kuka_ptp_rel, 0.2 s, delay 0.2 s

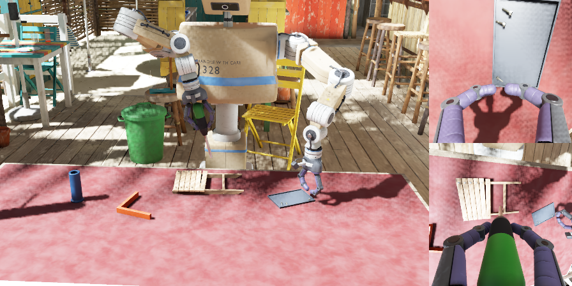R joints 118 18 -113 115 -52 16 100, 337 -80 253, -1 24 -97, 1 97 24, 28, tips 0 -22 145, 0 23 146. L joints 71 35 -92 70 -72 -10 155, 424 318 34, -1 -1 -100, -86 -51 1, 12, tips 0 14 130, 0 -14 130. Torso joints 541. Base. Camera 1936 49 828, -93 -5 -37, -5 100 0

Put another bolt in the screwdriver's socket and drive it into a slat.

R: PTP_REL {A1 0.21, A2 -0.69, A3 0.25, A4 -0.80, A5 -0.31, A6 0.39, A7 0.09}
R: GRIP(13.1)
L: PTP_REL {A1 0.08, A2 -0.30, A3 -0.01, A4 -0.71, A5 -0.13, A6 0.44, A7 -0.29}
L: GRIP(12.2)
